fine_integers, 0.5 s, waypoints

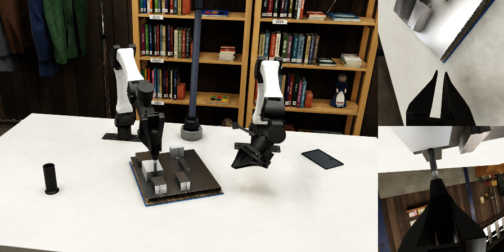R 464 -67 161, 79 45 -41, -49 87 0, 32. L 418 209 98, 31 -52 -80, -65 50 -58, 14. Camera 1689 208 791, -91 -12 -40, -14 99 2
46410,-6706,16059,-5148,19452,3282,3239,41753,20918,9805,-11950,26520,-9720,1414

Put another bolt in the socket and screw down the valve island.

46527,-6637,15995,-5187,19596,3250,2265,37402,36105,6368,-5639,27474,-5018,1814
